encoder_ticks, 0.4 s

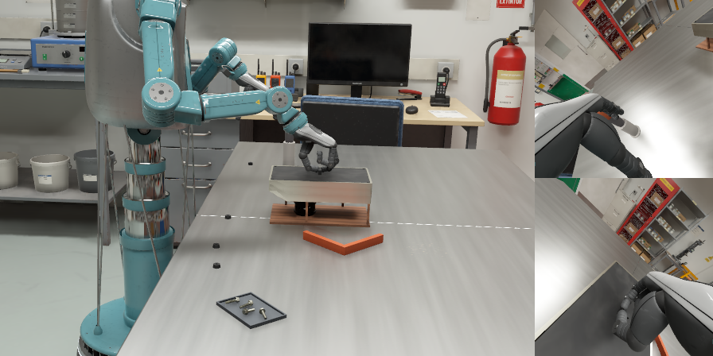R joints -5 42 7 102 31 -57 20, 436 -462 872, 6 0 -100, 97 -24 6, 0, tips 18 36 106, 20 52 107, 6 45 63. L joints 17 -1 -56 120 -22 -106 47, 346 -15 942, 0 0 -100, -100 0 0, 96, tips 15 12 123, 21 -106 124, 4 -106 125. Torso joints 380. Base. Camera -13 -2102 1323, 18 95 -26, 98 -18 2
1994,2529,2132,3211,2398,1404,2279,0,18,36,106,20,52,107,6,45,63,2242,2031,1411,3413,1802,844,2585,96,15,12,123,21,-106,124,4,-106,125,380,0,0,2048

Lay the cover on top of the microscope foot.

2001,2529,2127,3199,2401,1405,2275,3,18,34,106,24,58,108,6,44,66,2242,2031,1411,3412,1802,844,2584,96,15,12,123,21,-106,124,4,-106,125,380,0,0,2048
